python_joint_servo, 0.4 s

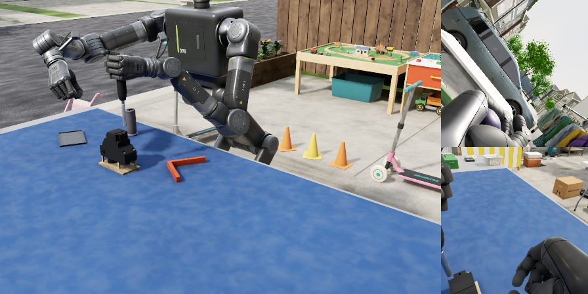R joints 79 15 -56 55 95 -72 -3, 595 10 992, -36 37 -85, 71 71 1, 0, tips 18 37 106, 18 57 108, 7 43 73, -10 40 66, -21 39 59. L joints 27 14 -20 122 2 -40 106, 549 73 1123, 56 -82 11, -81 -57 -14, 0, tips 35 -63 103, 20 -36 69, 6 -35 69, -9 -31 64, -22 -33 58. Torso joints 272. Base. Camera 1397 1328 1423, -69 -62 -38, -66 75 0
right.servo_j([1.379, 0.253, -0.982, 0.963, 1.657, -1.261, -0.047])
right.gripper.move(0.000)
right.move_thumb(0.018, 0.037, 0.106)
right.move_index(0.018, 0.057, 0.108)
right.move_middle(0.007, 0.043, 0.073)
right.move_ring(-0.010, 0.040, 0.066)
right.move_little(-0.021, 0.039, 0.059)
left.servo_j([0.476, 0.244, -0.345, 2.127, 0.042, -0.700, 1.855])
left.gripper.move(0.000)
left.move_thumb(0.035, -0.063, 0.103)
left.move_index(0.020, -0.036, 0.069)
left.move_middle(0.006, -0.035, 0.069)
left.move_ring(-0.009, -0.031, 0.064)
left.move_little(-0.022, -0.033, 0.058)
torso.move(0.272)
base.move(0.000, 0.000, 0.000)

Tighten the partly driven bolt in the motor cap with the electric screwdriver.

right.servo_j([1.387, 0.251, -0.980, 0.961, 1.658, -1.266, -0.041])
right.move_index(0.019, 0.056, 0.108)
right.move_ring(-0.010, 0.040, 0.065)
left.servo_j([0.472, 0.261, -0.336, 2.133, 0.029, -0.707, 1.872])
left.move_thumb(0.035, -0.066, 0.102)
left.move_index(0.021, -0.046, 0.056)
left.move_middle(0.005, -0.044, 0.060)
left.move_ring(-0.011, -0.041, 0.054)
left.move_little(-0.023, -0.042, 0.048)
